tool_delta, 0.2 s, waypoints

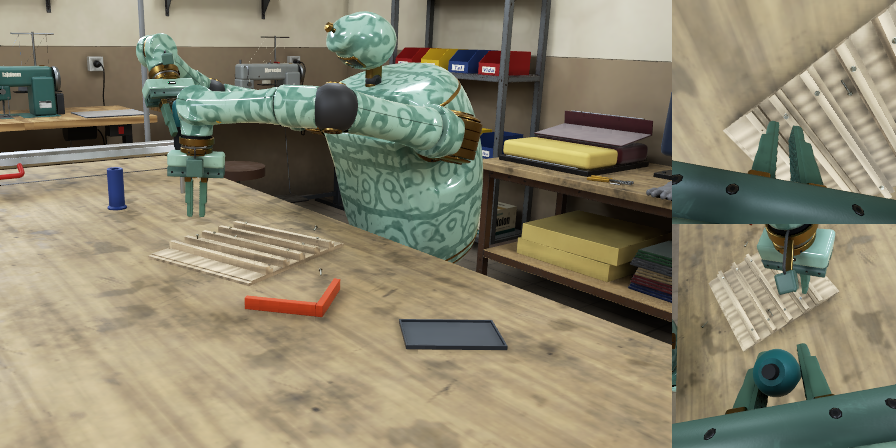R -342 213 1558, 35 80 -49, -82 0 -58, 29. L -282 356 1387, -4 100 -2, 99 4 10, 13. Base. Camera 439, 0 26 96, 100 -2 0

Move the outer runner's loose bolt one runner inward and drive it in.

R505502504501500499472 L498502500502504499496 B500500500
